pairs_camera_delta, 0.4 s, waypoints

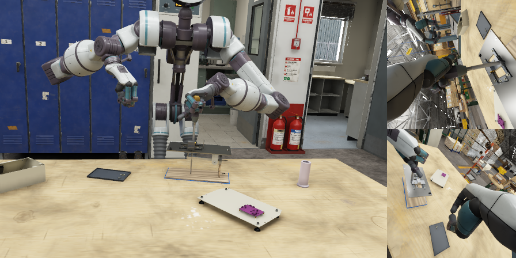R -265 -87 1362, -6 97 24, 65 22 -73, 0, tips 24 46 133, 27 71 136, 9 54 92. L 27 -59 1349, 16 61 -77, 95 11 29, 0, tips 85 -118 98, 31 -42 84, 7 -44 73. Base. Camera 532, 6 -97 -24

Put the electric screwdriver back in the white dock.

R: thumb thumb_x=+0 thumb_y=+0 thumb_z=+0 index index_x=+0 index_y=+0 index_z=+0 middle middle_x=+0 middle_y=+0 middle_z=+0 | L: position x=+1 y=-34 z=-8 rotation rx=+0.2 ry=+0.0 rz=+0.0 thumb thumb_x=-2 thumb_y=+0 thumb_z=+1 index index_x=+1 index_y=-2 index_z=-6 middle middle_x=+1 middle_y=-4 middle_z=-4
